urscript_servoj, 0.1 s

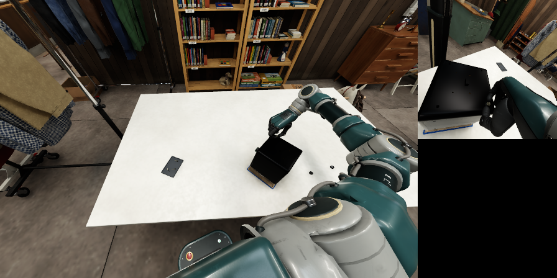R joints 23 73 -23 66 113 -100 -98, 385 -487 186, -14 6 -99, 8 100 5, 5, tips 17 31 106, 18 59 109, 6 43 71, -10 41 63, -21 39 57. Torso joints 759. Base. Head -22 52. Camera 122 -35 713, 57 -23 -79, -38 -93 0
servoj([0.3989, 1.2815, -0.4036, 1.1519, 1.9797, -1.7402, -1.7168])
rq_move(241)
set_thumb([0.017, 0.031, 0.106])
set_index([0.018, 0.059, 0.109])
set_middle([0.006, 0.043, 0.071])
set_ring([-0.010, 0.041, 0.063])
set_little([-0.021, 0.039, 0.057])
set_torso([0.759])
set_base([0.000, 0.000, 0.0000])
set_head([-0.3864, 0.9090])

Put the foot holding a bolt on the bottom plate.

rq_move(235)
set_thumb([0.017, 0.029, 0.106])
set_index([0.018, 0.061, 0.109])
set_ring([-0.010, 0.041, 0.062])
set_little([-0.021, 0.039, 0.058])
set_head([-0.3876, 0.9090])
